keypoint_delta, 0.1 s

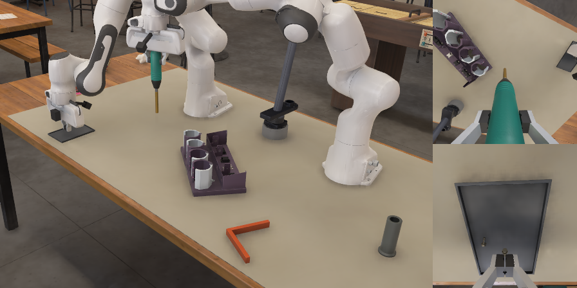R -535 858 1747, 0 100 0, 72 0 -70, 2. L -181 542 1637, 0 100 -2, -93 1 38, 36. Camera 888, 2 46 89, 100 -4 0

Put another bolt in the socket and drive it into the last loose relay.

R506483503510501488502499493 L500499500509499496491500504
